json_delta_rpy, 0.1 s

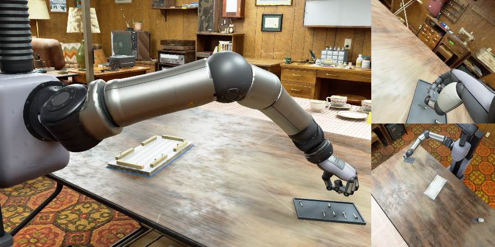R 550 -518 39, 24 4 -97, 14 -99 -1, 0, tips 15 34 90, 16 45 91, 5 37 59, -8 34 53. Base. Camera -302 -706 438, 76 59 -27, 62 -79 1

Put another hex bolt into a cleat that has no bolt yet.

{"arm": {"position": {"x": -0.6, "y": -0.1, "z": 0.1}}}
